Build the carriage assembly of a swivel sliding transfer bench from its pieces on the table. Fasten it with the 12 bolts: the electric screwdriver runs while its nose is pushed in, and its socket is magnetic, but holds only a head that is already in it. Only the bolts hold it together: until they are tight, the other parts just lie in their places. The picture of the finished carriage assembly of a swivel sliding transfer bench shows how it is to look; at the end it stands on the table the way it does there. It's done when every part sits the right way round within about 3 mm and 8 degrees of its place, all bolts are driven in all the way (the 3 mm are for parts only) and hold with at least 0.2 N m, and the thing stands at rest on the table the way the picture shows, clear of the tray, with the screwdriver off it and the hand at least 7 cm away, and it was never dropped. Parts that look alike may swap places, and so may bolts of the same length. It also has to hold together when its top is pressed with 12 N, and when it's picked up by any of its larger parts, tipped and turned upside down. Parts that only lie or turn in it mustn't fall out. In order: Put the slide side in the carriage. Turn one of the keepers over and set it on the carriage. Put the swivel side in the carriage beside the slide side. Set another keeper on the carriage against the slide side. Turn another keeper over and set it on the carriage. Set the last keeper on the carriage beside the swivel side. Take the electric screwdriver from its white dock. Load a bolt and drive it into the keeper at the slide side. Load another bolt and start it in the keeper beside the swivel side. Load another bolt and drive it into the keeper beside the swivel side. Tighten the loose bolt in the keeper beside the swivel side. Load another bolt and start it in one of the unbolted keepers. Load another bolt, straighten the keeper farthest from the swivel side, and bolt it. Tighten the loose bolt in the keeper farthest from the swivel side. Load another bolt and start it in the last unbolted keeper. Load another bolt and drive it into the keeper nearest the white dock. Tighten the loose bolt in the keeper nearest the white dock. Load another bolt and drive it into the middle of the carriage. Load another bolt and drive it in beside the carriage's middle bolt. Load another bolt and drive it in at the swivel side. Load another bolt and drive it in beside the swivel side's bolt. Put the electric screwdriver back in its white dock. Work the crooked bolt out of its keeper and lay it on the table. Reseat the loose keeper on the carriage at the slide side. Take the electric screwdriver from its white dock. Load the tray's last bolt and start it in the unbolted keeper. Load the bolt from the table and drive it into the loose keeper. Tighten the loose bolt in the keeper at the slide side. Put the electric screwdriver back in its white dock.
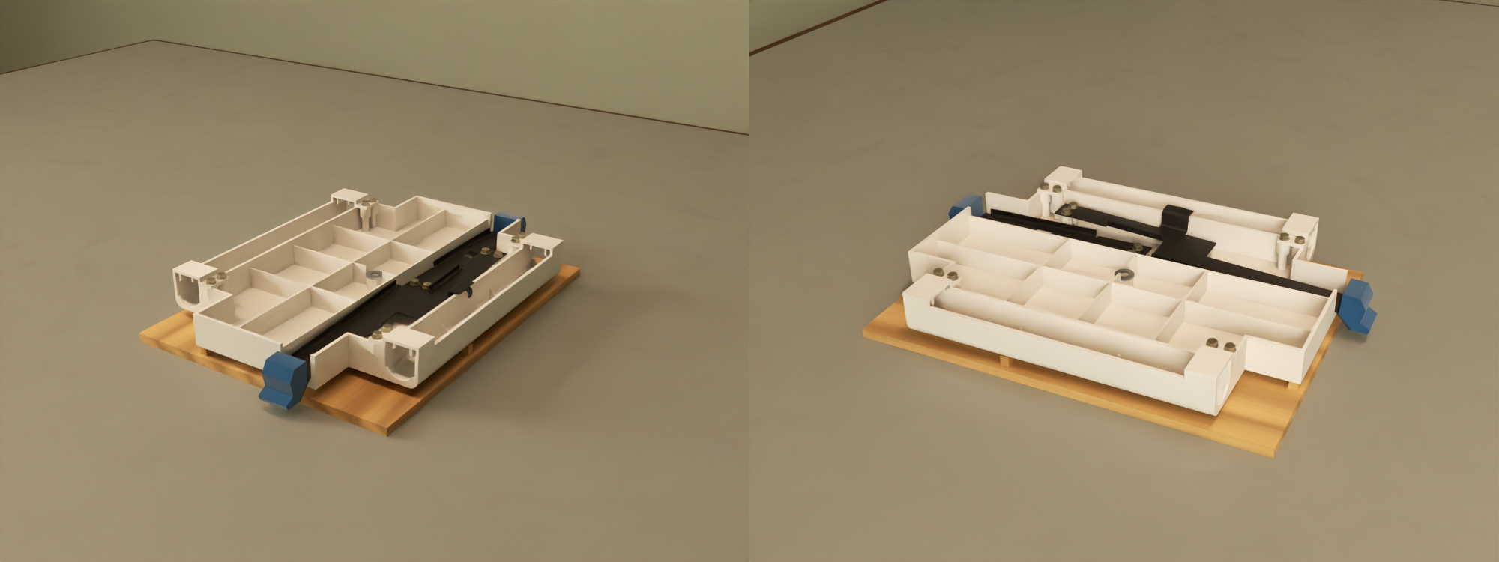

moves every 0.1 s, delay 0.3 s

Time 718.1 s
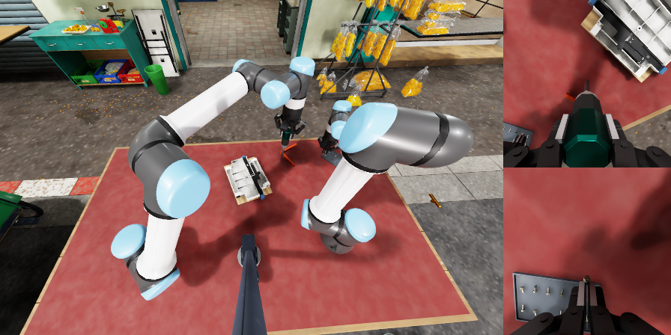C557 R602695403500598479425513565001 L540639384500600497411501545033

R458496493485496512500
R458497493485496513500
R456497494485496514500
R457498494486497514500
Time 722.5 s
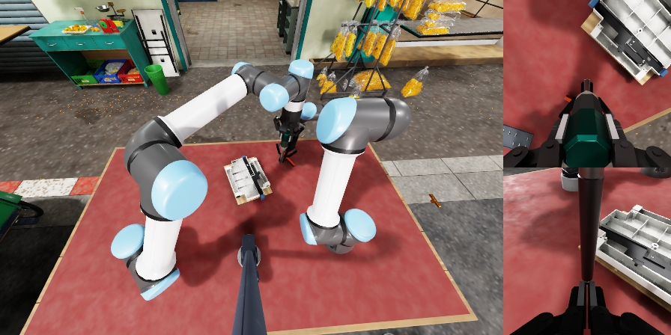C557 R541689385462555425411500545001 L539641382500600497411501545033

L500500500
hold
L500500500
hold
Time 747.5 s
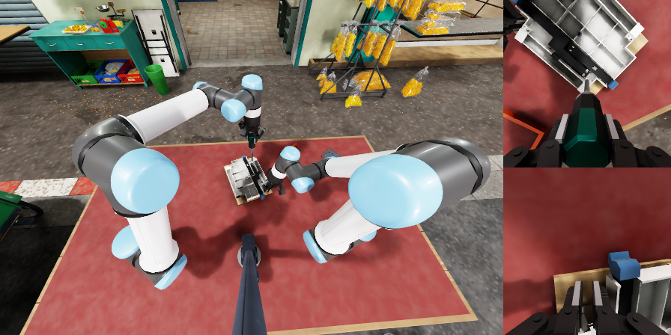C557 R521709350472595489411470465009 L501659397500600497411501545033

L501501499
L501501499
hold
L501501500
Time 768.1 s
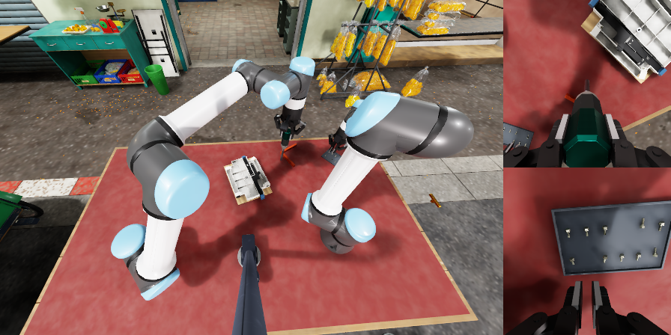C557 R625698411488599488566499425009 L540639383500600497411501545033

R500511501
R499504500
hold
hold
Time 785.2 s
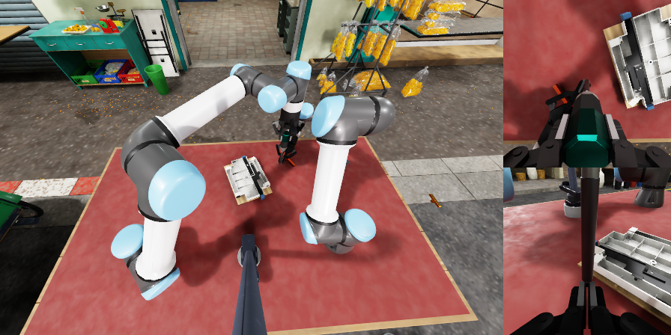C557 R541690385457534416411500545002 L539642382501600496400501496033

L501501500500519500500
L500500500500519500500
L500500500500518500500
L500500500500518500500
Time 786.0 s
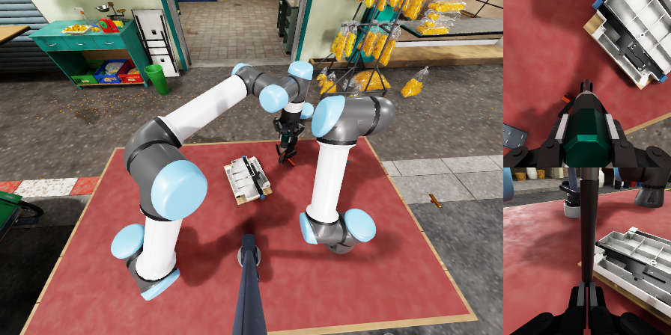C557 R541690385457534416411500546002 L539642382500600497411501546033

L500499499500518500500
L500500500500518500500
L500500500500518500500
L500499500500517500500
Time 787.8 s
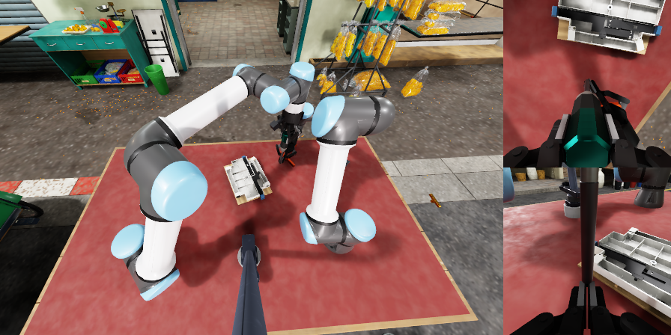C557 R541690385457534416411500545017 L539642382498600498448501585033

L500497499
L499492498
R501500502 L497488494
R503500506 L494487488
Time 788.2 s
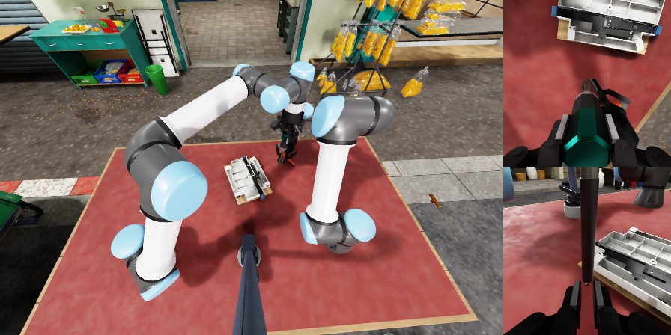C557 R541690385457534416411500545012 L539641382498600498448501585033

R504500507 L494489486
R503499505 L496494492
L499498498
hold
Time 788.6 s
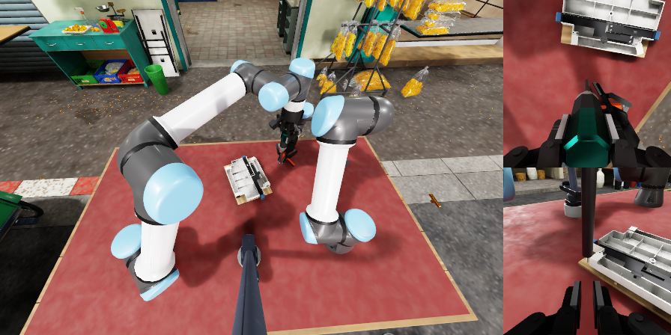C557 R542690386457534416411500546012 L537637377499600498448501585033

hold
hold
hold
hold
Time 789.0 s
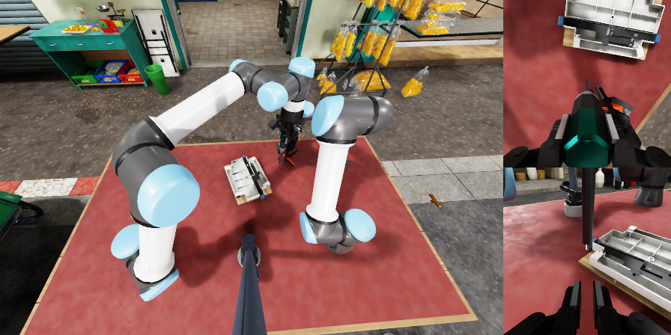C557 R542690387457534416411500545012 L537636377498600498448501585033

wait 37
R502500504 L496500502500498500500
R505501509 L491502504500496500500
R504501506505498501500 L483504510500493500500
R499501499510496502500 L474506516500489500500
R494500490514495503500 L467508521500486500500
R491500484516494504503 L465509522500484500500
R489500480517494504500 L463509523500483500500
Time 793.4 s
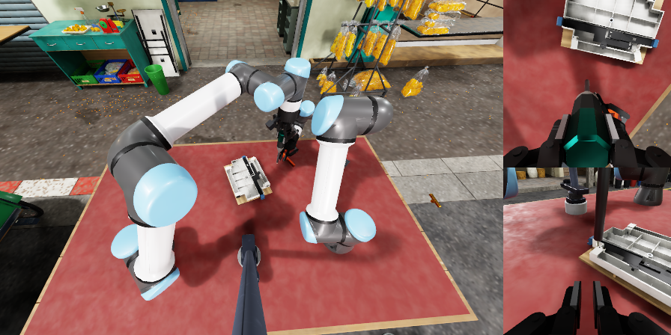C557 R543690389459540418410495543012 L529639381499600498439501579033

R489501479516494503500 L463508523500484501500
R489501479516494503496 L463508524500484501500
R489501480516494503500 L464509522500484500500
R489500479517493503500 L471514518500488500500
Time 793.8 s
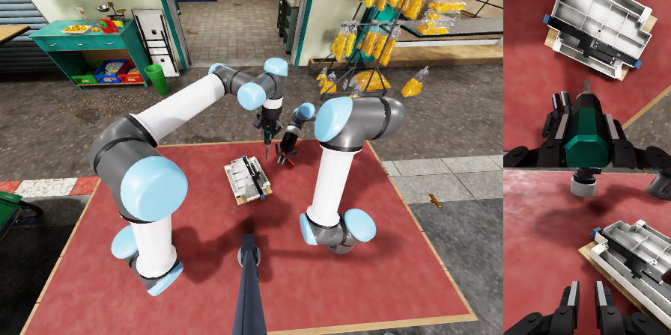C557 R539690381463556426407481531015 L513643392499600497421501561033

R489501480517493503500 L483519512500493501500
R489501479516493502500 L492519506501496501500
R490501479515492501500 L498514501
R490500480515492501503 L500507500
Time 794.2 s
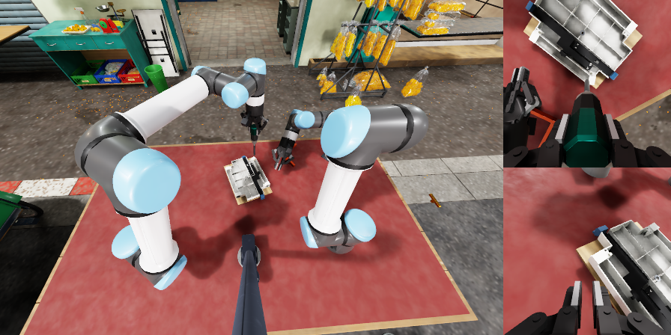C557 R534691373467569436406471517010 L502648399500600496412502547033

R489500479516491501503 L501502500
R489500480515491501496
R489499481515491500500
R490500481515491500500
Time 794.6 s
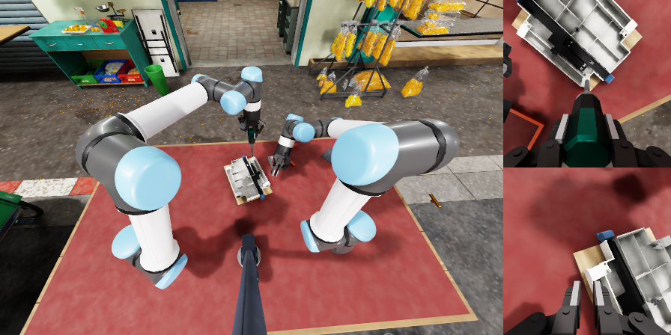C557 R529691364472582450405467499014 L501654400500600497411501545033

R489502480515491500500
R490508482513491500500
R492515486510493500500
R496517491506496500500
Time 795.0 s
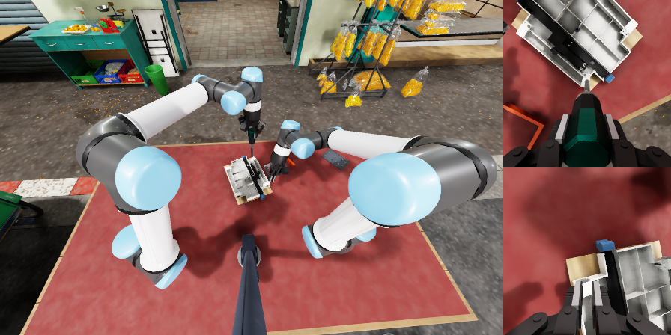C557 R524692354479592468408471476009 L501654400500600497411501545033

R499515497
R501509499
hold
R500500500
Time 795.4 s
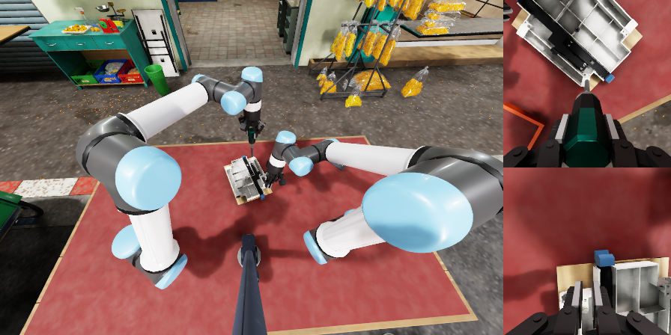C557 R522698350481595476410474466009 L501654400500600497411501545033

hold
hold
hold
hold
hold
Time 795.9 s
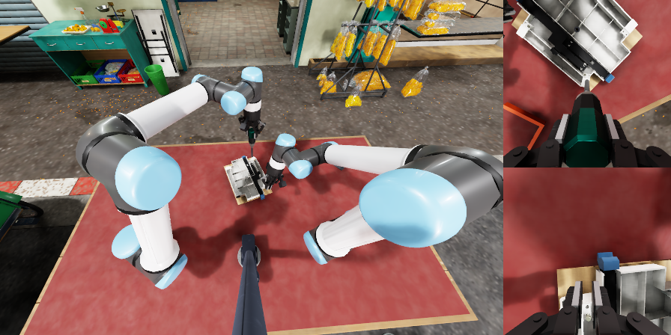C557 R522699349481595476410474467009 L501654400500600497411501545033

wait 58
R500502500 L500500499
R499506501 L499502499
R499511501 L498504498
R500516500 L497505497
R500519500 L498504498
R500516500 L499502499
R500511500
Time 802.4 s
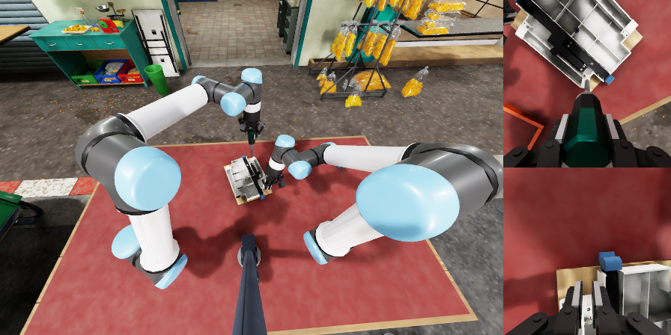C557 R522703350481595476410474467009 L500656400500600497411501545033

R500507500
R500506499
R500505499
R500507499
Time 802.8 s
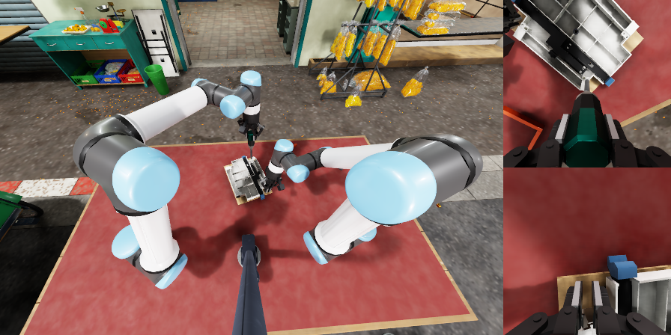C557 R522709350481595476410474467009 L500657399500600497411501545033

hold
hold
hold
hold
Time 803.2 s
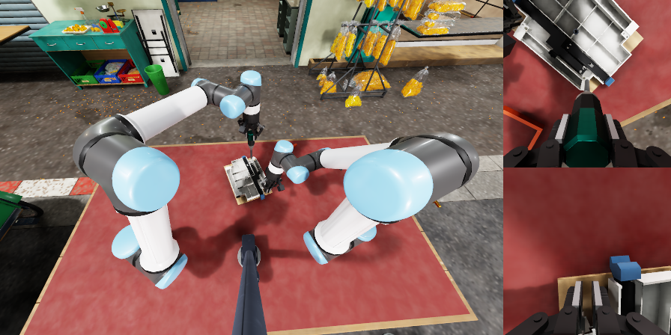C557 R522709350481595476410474466009 L500657399500600497411501545033

hold
hold
hold
hold
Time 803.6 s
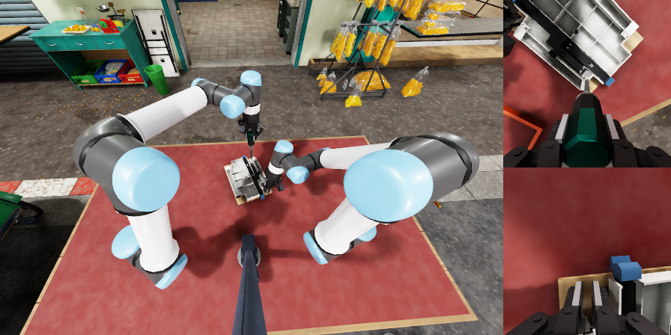C557 R522709350481595476409474466009 L500657399500600497411501545033

hold
hold
hold
hold
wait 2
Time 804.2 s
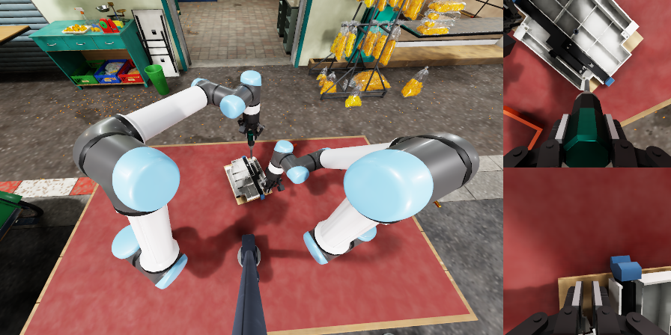C557 R522709350481595476409474466009 L500657399500600497411501545033

hold
hold
hold
hold
hold
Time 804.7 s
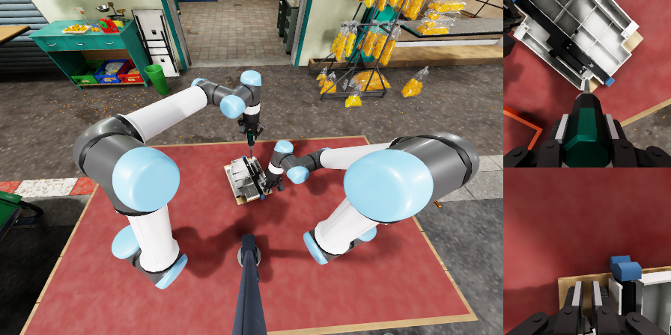C557 R522709350481595476409474466009 L500657399500600497411501545033

hold
hold
hold
L500500500
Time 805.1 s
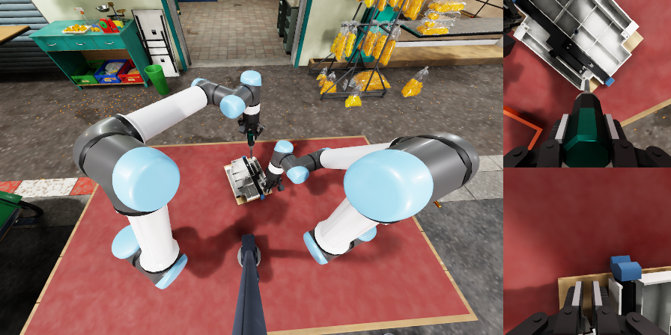C557 R522709350481595476409474466009 L500657399500600497411501545033

L500501500
hold
L500500501
L500500501
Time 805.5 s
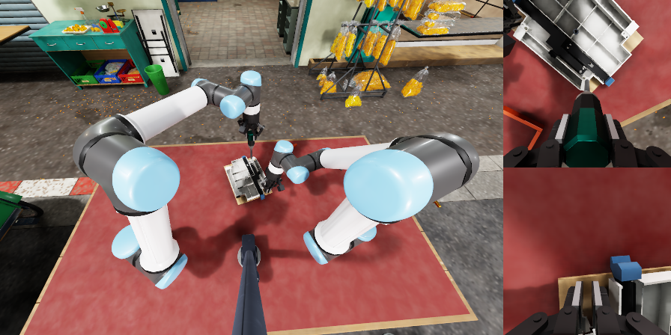C557 R522709350481595476409474466009 L500657399500600497411501545033

L500501500
hold
hold
L500500501
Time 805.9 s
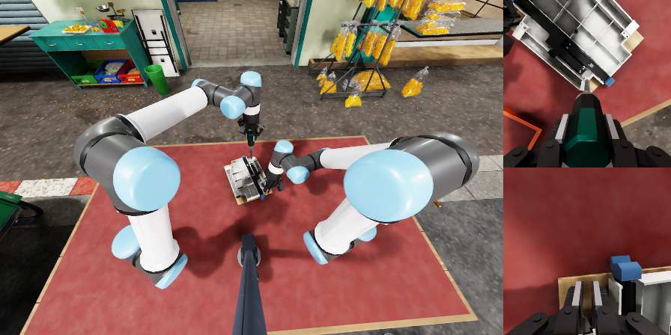C557 R522709350481595476409474466009 L500658399500600497411501545033

L500501501
hold
hold
hold
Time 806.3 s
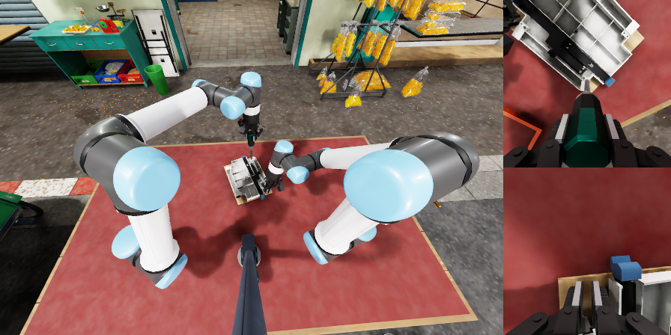C557 R522709350481595476409474466009 L500658400500600497411501545033

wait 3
L499501500
hold
hold
L500501499
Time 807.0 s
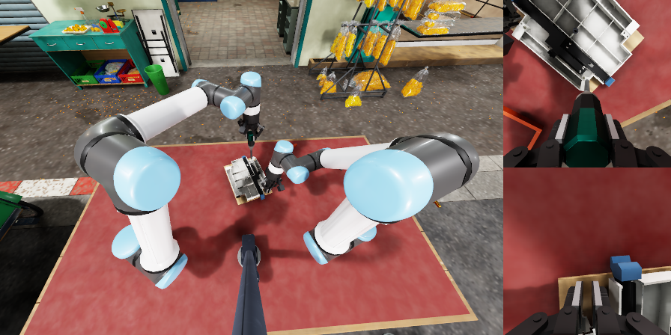C557 R522709350481595476409474466009 L500658400500600497411501545033

L501501499
hold
L501501500
L501500501
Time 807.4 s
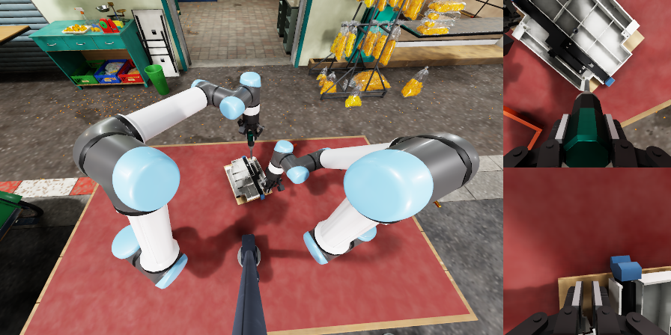C557 R522709350481595476409474466009 L500658399500600498411501545033

L500501501
L499501501
hold
L499500500
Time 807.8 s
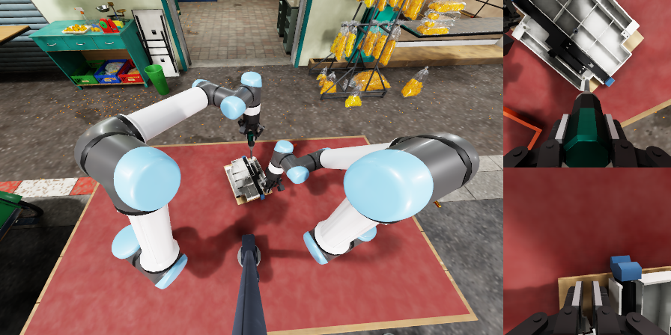C557 R522709350481595476409474466009 L500658400499600497411501545033

L499500499
hold
hold
hold
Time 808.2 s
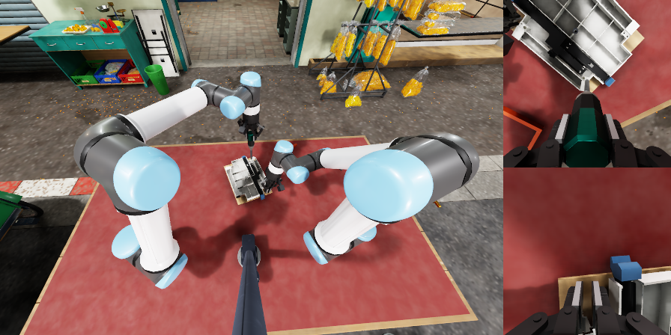C557 R522709350481595476409474466009 L499658399500600497411501545033

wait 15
L500499500
L500497500
L500496500
hold
L500498500
hold
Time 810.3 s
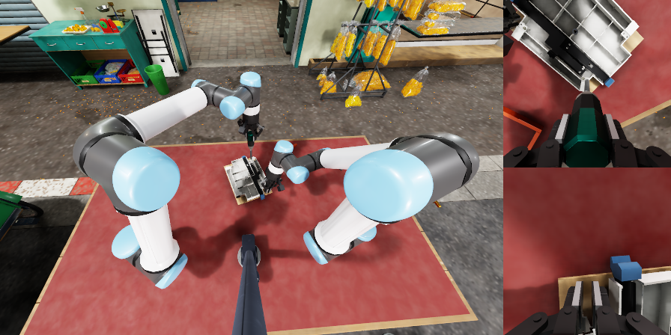C557 R522709350481595476409474466009 L499657399500600497411501545033

hold
hold
hold
hold
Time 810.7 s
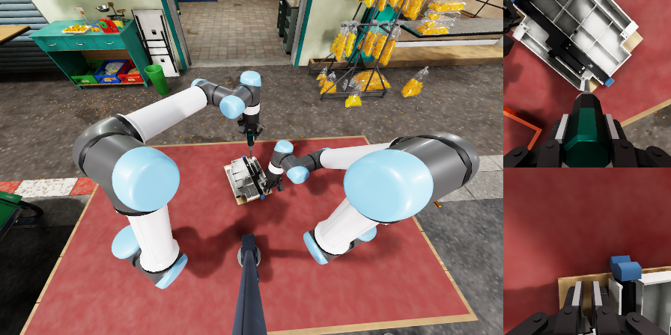C557 R522709350481595476409474466009 L499657399500600497411501545033

hold
hold
hold
hold
hold
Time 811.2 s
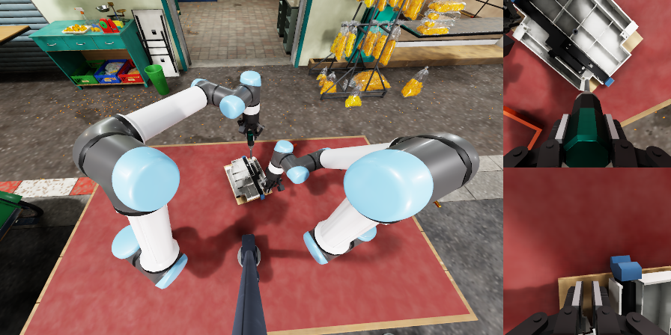C557 R522709350481595476409474466009 L499657399500600497411501545033

hold
hold
hold
hold
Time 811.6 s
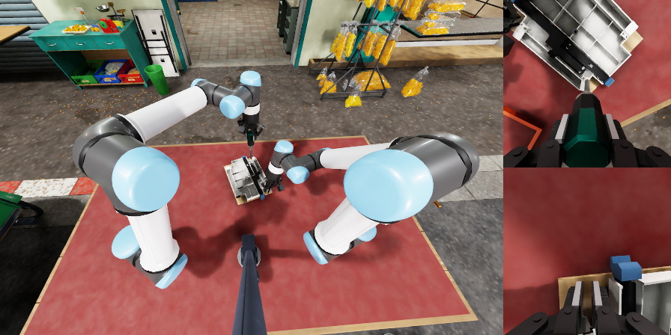C557 R522709350481595476409474466009 L499657399500600497411501545033

hold
hold
hold
hold
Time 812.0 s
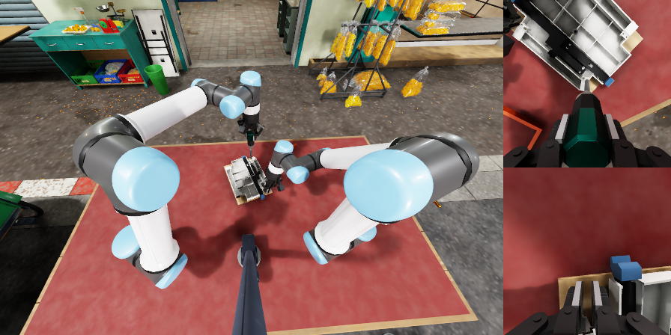C557 R522709350481595476409474467009 L499657399500600497411501545033

hold
hold
hold
hold
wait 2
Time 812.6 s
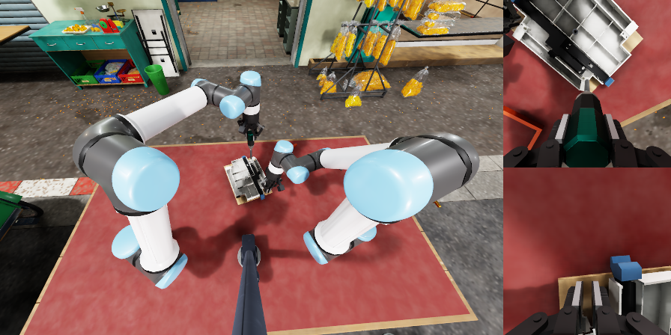C557 R522709350481595476409474467009 L499657399500600497411501545033

hold
hold
hold
hold
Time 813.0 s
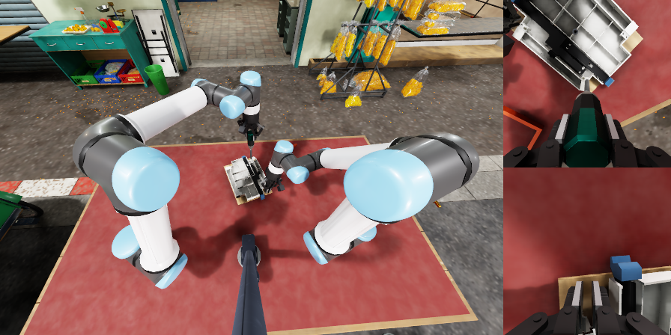C557 R522709350481595476409474467009 L499657399500600497411501545033

hold
hold
hold
hold
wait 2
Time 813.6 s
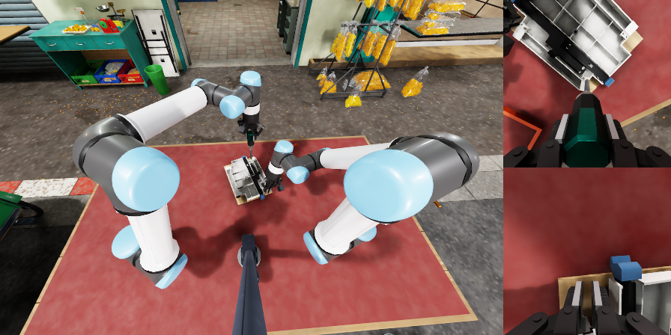C557 R522709350481595476409474467009 L499657399500600497411501545033

hold
hold
hold
hold
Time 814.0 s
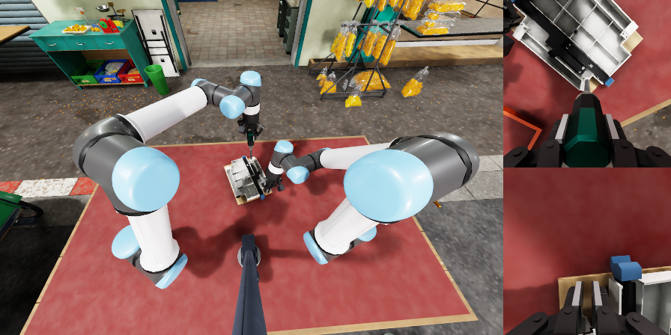C557 R522709350481595476409474467009 L499657399500600497411501545033

L500498500
L501498500
L501498500
hold
hold
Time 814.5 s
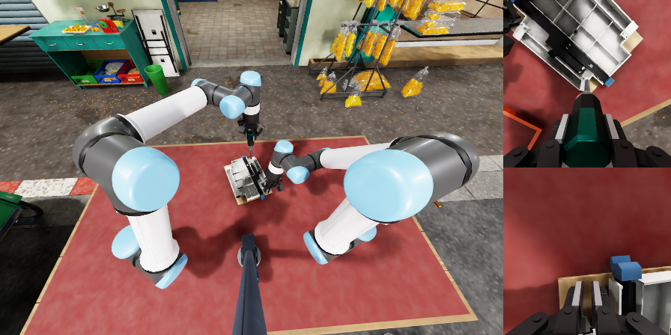C557 R522709350481595476409474467009 L499657399500600497411501545033

hold
hold
hold
hold
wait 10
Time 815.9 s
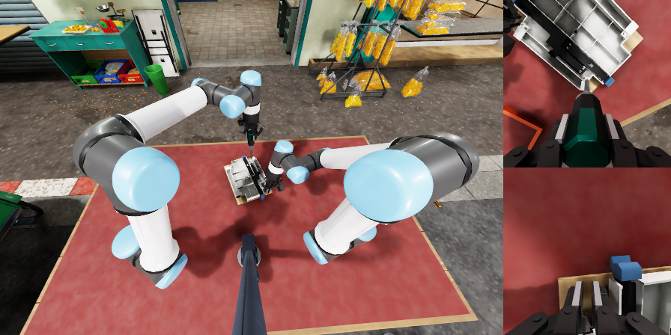C557 R522709350481595476409474467009 L500657399500600497411501545033

hold
hold
hold
hold
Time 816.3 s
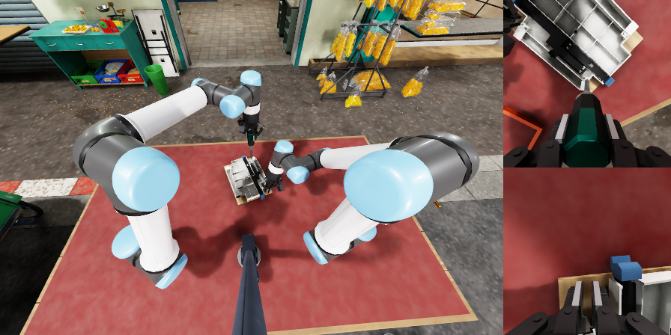C557 R522709350481595476409474467009 L500657399500600497411501545033

hold
hold
hold
hold
L500500500
